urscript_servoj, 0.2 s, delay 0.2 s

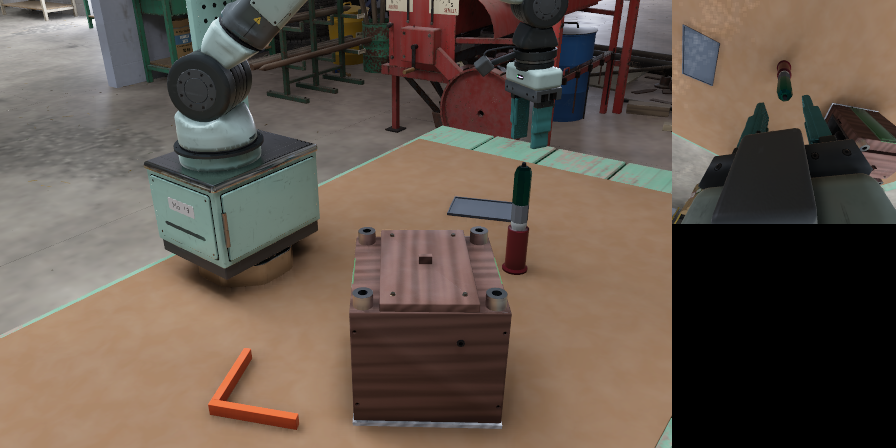R joints -27 40 16 85 -12 56 -13, 442 306 270, 2 2 -100, 86 -51 0, 50. Camera 890 -694 634, -61 66 -45, 75 66 -4
servoj([-0.4691, 0.6958, 0.2751, 1.4774, -0.2031, 0.9708, -0.2355])
rq_move(119)

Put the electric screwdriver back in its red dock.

servoj([-0.4668, 0.6859, 0.2776, 1.4720, -0.2001, 0.9881, -0.2389])
